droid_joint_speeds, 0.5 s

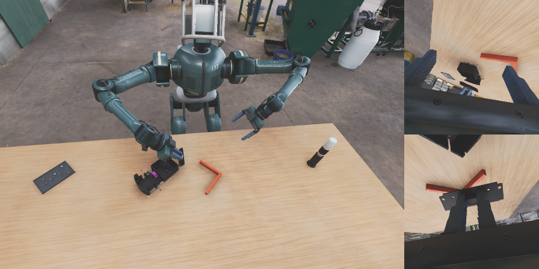R joints 99 51 -103 91 -52 62 120, 500 -158 133, -1 61 -79, -100 1 2, 17. L joints 123 65 -128 120 -46 50 141, 385 155 154, 0 -66 -75, 95 24 -21, 103. Torso joints 285. Base. Camera 1002 -181 863, -64 15 -75, 16 99 6

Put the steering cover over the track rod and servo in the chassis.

[0.09, -0.06, -0.09, -0.15, -0.34, 0.27, -0.41, 0.89, 0.19, -0.07, 0.03, 0.14, -0.48, 0.45, 0.26, 0.07, 0.000, 0.000, 0.000, 0.000]
